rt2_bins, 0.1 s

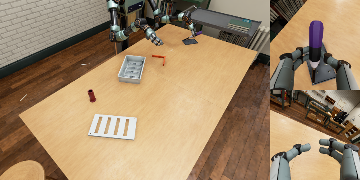R 701 -400 305, 92 -14 -36, 6 -87 49, 20, tips 0 -19 129, 12 18 131, -12 18 131. L 665 328 83, 39 39 -84, 53 -84 -14, 24, tips 0 21 145, 12 -20 146, -12 -20 146. Base. Camera 1202 -1273 877, -45 52 -72, 76 65 -1

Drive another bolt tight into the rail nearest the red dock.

0 128 128 128 128 128 128 216 128 128 128 128 128 128 128 128 128 129 129 126 120 129 124 236 128 128 128 128 128 128 128 128 128 128 128 128
